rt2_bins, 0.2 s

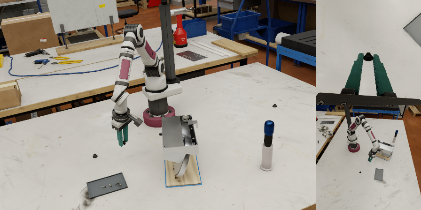R 257 -261 98, -26 -2 -96, 51 -85 -12, 21. Camera 1382 -471 818, -85 29 -45, 37 92 -10

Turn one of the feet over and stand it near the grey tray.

0 126 125 124 108 149 127 255
